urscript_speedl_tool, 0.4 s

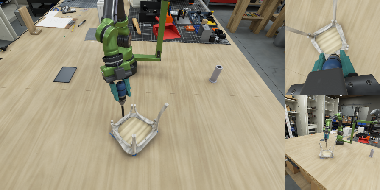R -62 437 401, 19 92 -33, -87 1 -49, 39. Camera 656, 3 73 68, 100 -3 0

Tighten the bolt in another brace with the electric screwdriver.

speedl(in_tool([-0.008, 0.001, 0.011, 0.01, 0.01, -0.02]), a=5)
rq_move(176)
